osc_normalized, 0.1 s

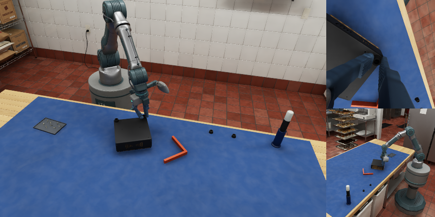R 401 365 93, -9 10 -99, -71 70 13, 18. Base. Camera 1375 664 884, -79 -16 -59, -23 97 3

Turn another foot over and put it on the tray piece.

[-0.009, 0.001, -0.010, 0.000, 0.000, 0.000, 0.67, 0.000, 0.000, 0.000]
